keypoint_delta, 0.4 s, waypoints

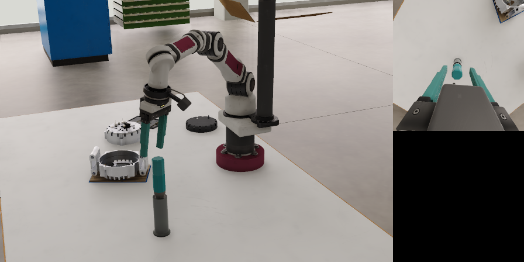R -129 551 1301, -14 99 9, 57 0 82, 56. Camera 1561, -1 36 93, 100 2 0

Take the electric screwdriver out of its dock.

R525508486505501495496501501
